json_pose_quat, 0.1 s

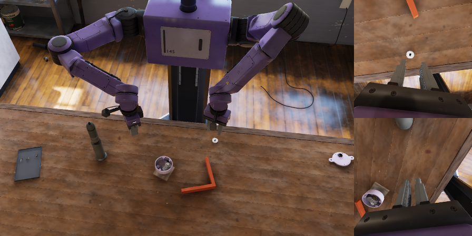R 439 -167 867, 0 1 -100, -86 -50 -1, 15. L 367 156 833, 0 0 -100, -32 -95 0, 34. Base. Camera 1179 113 1923, -61 -9 -79, -14 99 0
{"right": {"position": [0.439, -0.167, 0.867], "rotation": [0.004, -0.867, 0.498, 0.000], "gripper": 0.015}, "left": {"position": [0.367, 0.156, 0.833], "rotation": [0.002, 0.987, -0.162, 0.001], "gripper": 0.034}, "base": [0.000, 0.000, 0.000]}

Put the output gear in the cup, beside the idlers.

{"right": {"position": [0.440, -0.167, 0.867]}, "left": {"position": [0.353, 0.168, 0.819], "rotation": [-0.002, 0.991, -0.137, -0.004]}}
